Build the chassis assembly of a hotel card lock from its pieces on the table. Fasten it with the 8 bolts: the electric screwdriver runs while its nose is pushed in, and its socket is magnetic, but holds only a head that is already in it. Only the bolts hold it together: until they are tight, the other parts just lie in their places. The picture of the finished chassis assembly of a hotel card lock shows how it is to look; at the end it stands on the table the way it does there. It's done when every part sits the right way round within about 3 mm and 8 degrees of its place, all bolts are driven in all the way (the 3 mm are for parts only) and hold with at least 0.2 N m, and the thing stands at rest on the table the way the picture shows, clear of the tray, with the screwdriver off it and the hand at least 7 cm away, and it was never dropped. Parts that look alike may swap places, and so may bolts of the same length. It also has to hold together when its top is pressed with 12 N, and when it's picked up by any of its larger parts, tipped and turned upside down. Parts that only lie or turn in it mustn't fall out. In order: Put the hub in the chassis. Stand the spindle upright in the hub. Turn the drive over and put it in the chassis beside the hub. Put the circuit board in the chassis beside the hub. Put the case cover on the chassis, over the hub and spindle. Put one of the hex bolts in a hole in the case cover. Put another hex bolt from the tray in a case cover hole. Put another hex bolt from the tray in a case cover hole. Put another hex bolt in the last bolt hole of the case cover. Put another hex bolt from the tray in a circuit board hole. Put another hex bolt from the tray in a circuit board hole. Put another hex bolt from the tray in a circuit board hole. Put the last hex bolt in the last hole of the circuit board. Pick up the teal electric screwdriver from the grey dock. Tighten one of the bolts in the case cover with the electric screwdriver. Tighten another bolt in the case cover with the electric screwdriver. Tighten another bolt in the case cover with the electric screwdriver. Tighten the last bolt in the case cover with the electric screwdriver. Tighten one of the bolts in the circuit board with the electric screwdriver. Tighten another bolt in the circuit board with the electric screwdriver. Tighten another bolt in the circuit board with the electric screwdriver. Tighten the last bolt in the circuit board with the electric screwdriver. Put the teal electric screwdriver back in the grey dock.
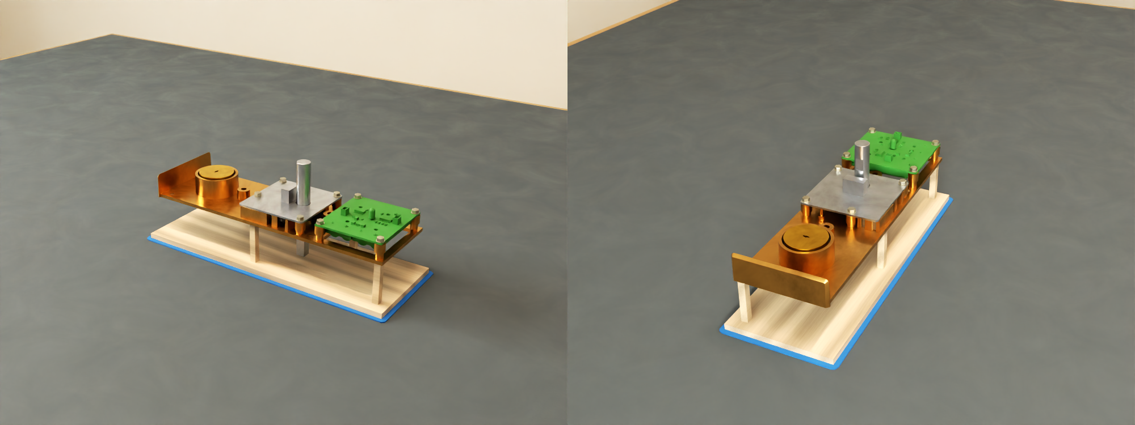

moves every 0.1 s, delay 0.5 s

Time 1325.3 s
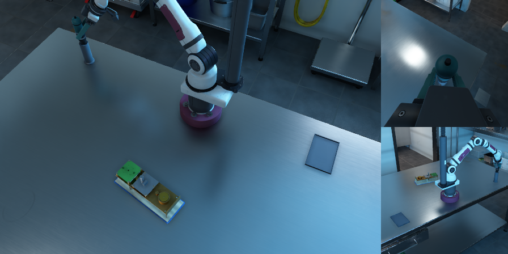C555 R382746538436577496494500600036

hold
hold
hold
hold
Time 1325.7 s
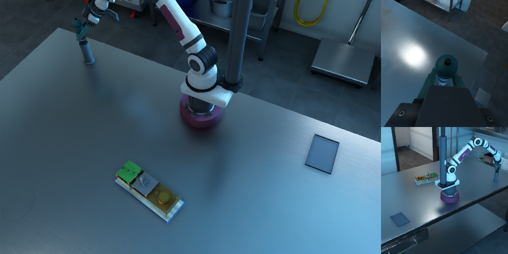C555 R382747538436577496494500600036

hold
hold
R500501500500500500520
hold
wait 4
